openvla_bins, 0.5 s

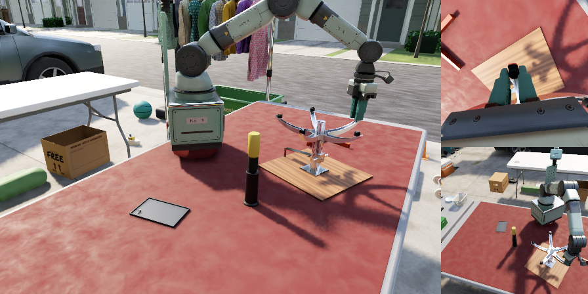R 487 -112 1132, -2 92 39, 25 38 -89, 18. Camera 548, 1 -92 -40

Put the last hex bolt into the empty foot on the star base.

128 128 128 128 128 128 76
